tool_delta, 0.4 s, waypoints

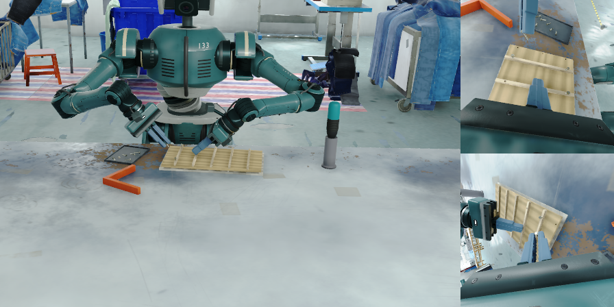R -187 629 1763, 65 75 6, -66 61 -44, 6. L -87 665 1798, -73 68 5, 7 0 100, 0. Base. Camera 705, 1 35 94, 100 -3 0

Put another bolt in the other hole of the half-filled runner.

R529477529497509433494 L498500502500499500500
